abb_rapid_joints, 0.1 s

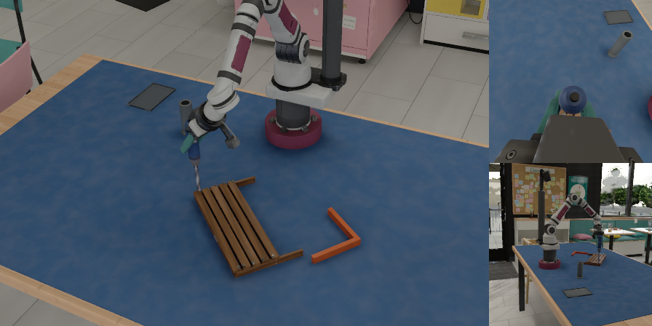R joints -3 31 100 -59 80 107, 372 -116 172, -17 -56 -81, -96 29 0, 30. Camera 1446 665 1130, -68 -40 -61, -46 88 -6
MoveAbsJ [-2.9,31.4,99.6,-59.4,79.6,107.1], vmax, fine, tool0;
g_MoveTo 30.0;

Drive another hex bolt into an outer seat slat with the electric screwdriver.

MoveAbsJ [-2.8,31.7,99.6,-59.3,79.3,107.3], vmax, fine, tool0;
g_MoveTo 0.5;
